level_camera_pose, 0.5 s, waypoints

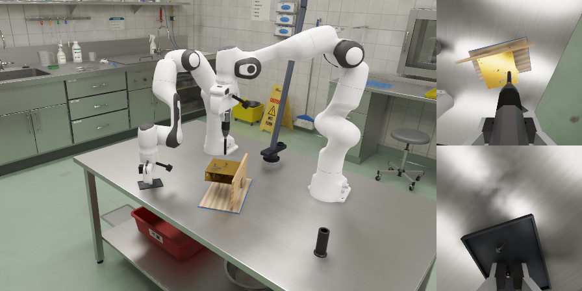R -305 838 1535, 3 100 -2, 3 -3 -100, 9. L 44 465 1426, 1 100 0, -47 1 -88, 33. Camera 858, 1 39 92, 100 -3 0
R424710634503600498503497400009 L511616607501600500453501412033

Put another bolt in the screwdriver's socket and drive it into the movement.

R424710634504600497503497400009 L511616607501600500453501412000
